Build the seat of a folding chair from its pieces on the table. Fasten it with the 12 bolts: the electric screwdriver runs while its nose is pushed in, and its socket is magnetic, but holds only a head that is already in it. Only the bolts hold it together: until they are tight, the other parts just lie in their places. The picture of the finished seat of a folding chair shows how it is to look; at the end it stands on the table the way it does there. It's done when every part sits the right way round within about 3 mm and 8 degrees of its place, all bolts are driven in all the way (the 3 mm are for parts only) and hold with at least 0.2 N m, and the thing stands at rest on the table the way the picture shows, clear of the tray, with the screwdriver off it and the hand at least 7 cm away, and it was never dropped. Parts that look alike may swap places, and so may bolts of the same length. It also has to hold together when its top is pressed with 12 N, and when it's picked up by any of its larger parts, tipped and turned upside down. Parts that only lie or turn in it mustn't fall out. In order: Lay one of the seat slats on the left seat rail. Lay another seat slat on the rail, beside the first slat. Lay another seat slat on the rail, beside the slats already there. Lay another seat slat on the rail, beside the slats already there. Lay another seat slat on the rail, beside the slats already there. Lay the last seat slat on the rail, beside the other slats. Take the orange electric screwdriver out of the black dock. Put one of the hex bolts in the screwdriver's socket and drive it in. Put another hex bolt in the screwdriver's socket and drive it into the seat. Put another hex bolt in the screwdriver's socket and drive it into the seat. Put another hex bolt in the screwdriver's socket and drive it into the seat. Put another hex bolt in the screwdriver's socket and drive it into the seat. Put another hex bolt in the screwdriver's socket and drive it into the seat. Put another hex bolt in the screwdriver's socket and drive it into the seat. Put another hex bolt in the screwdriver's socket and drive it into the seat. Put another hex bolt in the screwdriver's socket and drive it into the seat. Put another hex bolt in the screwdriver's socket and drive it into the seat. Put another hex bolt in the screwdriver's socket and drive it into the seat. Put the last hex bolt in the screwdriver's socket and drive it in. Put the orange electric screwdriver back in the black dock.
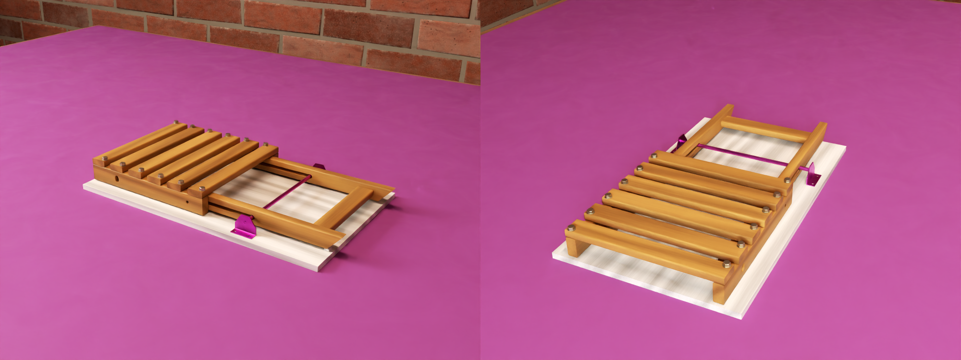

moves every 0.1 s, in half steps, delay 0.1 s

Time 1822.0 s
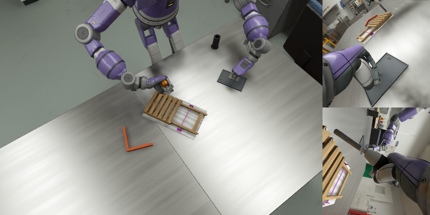C563 R507737386572536441567486572000t536565602i520537570m506535569r491532564e408696444 L594767431493600498573507568002t517466606i518440608m506456574r490460566e607710518

L471450501494468497500t500501500i500499500
L459462502491454496500
Rr500512490 L457470502489442496500
Ri502508485 L458470498488436500500
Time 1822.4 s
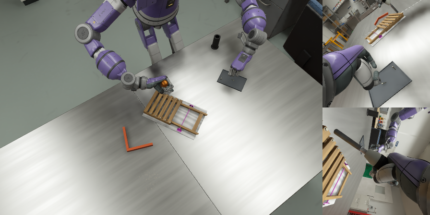C563 R507737386572536441567486573000t536565602i520537570m506535570r491532564e408696444 L587757431499600491548509587004t517467606i518439608m506456574r490460566e608711529

L467466492485434501500
L479466484485434503500
L491468482486434508500
Rm499510487r499512489 L503472482488432512500
